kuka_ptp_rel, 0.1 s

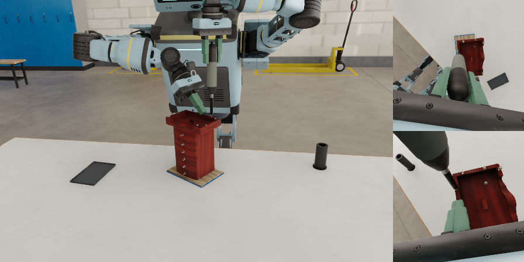R joints 124 21 -99 120 -118 51 -128, 437 76 221, 33 56 -76, 86 -51 0, 0. L joints 144 31 -88 99 -64 100 -68, 451 116 395, 3 -3 -100, 64 -76 4, 32. Torso joints 413. Base. Camera 1450 275 575, -90 -20 -38, -20 98 -4

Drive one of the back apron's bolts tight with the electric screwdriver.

R: PTP_REL {A1 -0.01, A2 -0.01, A3 -0.01, A4 -0.06, A5 0.04, A6 -0.03, A7 -0.06}
L: PTP_REL {A1 -0.27, A2 0.11, A3 -0.10, A4 0.28, A5 -0.24, A6 -0.24, A7 0.07}
L: GRIP(21.8)
